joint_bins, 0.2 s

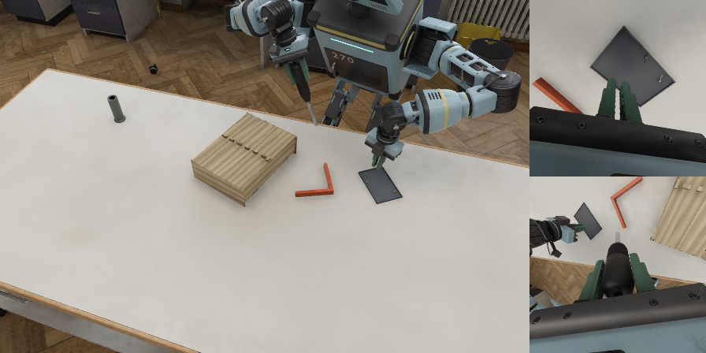R joints 135 21 -69 85 110 -93 46, 515 -18 346, 0 42 -91, 41 -83 -38, 36. L joints 139 57 -115 116 95 -74 47, 468 271 82, 2 -4 -100, 17 98 -4, 8. Torso joints 337. Base. Camera 1453 501 1107, -54 -38 -75, -56 83 -2

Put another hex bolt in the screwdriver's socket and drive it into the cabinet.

127 128 128 128 128 128 128 0 125 142 125 130 121 123 105 21 129 128 128 128
